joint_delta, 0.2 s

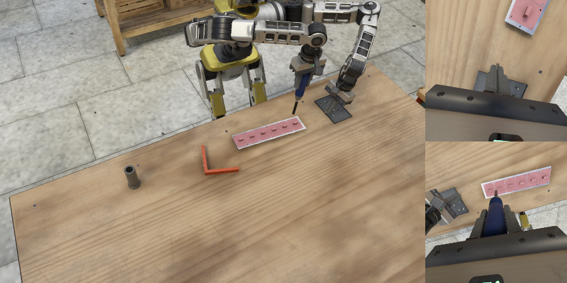R joints 127 -1 -106 68 -50 90 63, 434 53 1022, 0 0 -100, 0 -100 0, 32. L joints 108 57 -116 105 -74 65 -37, 442 224 825, 4 -26 -96, -98 -19 1, 2. Torso joints 289. Base. Camera 1167 -568 1876, -56 21 -80, 35 94 0

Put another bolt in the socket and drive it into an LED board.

R502499501496501504499468 L457501544480614453343498 T498
